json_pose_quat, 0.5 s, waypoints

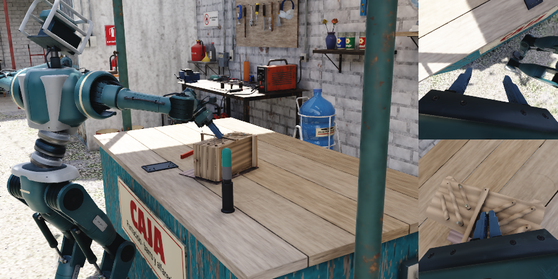R 451 -474 176, 25 -57 -78, -91 -40 0, 6. L 391 324 273, 11 -32 -94, -94 -34 0, 69. Base. Camera -1024 -1475 599, 79 56 -24, 57 -82 -3
{"right": {"position": [0.451, -0.474, 0.176], "rotation": [0.183, 0.790, -0.515, 0.278], "gripper": 0.006}, "left": {"position": [0.391, 0.324, 0.273], "rotation": [0.099, 0.806, -0.566, 0.140], "gripper": 0.069}, "base": [0.000, 0.000, 0.000]}

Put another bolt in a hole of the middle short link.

{"right": {"position": [0.451, -0.474, 0.171], "rotation": [0.183, 0.790, -0.515, 0.277], "gripper": 0.000}}
